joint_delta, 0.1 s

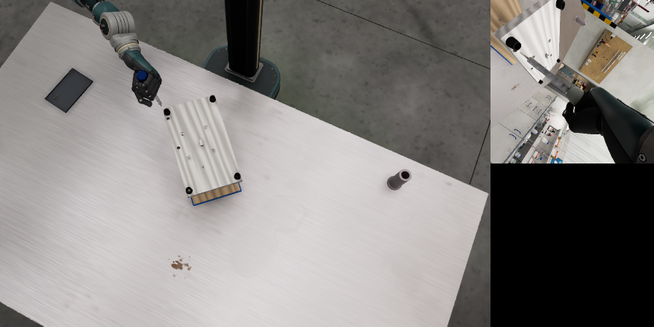R joints 60 45 -62 120 43 -31 -58, 581 28 331, 95 24 -18, -26 96 -10, 0, tips 35 64 102, 20 38 67, 5 37 67, -9 33 62, -22 32 59. Torso joints 693. Base. Camera 885 477 1310, -28 -13 -95, -44 90 1

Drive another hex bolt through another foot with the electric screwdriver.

R472486502509445515493500t500501499i501506490m500508493r499510495l500508490 B500500500
